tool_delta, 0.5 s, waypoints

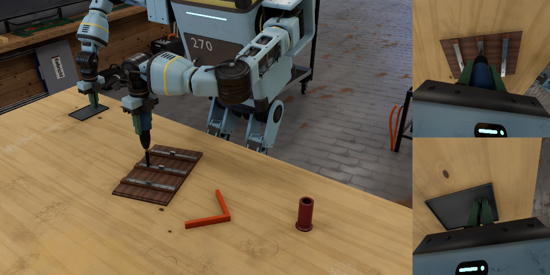R -515 821 1744, 0 100 0, 65 0 76, 6. L -223 670 1239, -1 100 1, 63 0 77, 35. Base. Camera 836, -2 50 87, 100 3 0

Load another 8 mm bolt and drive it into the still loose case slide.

R500500501500499500494 L500500499500500500465
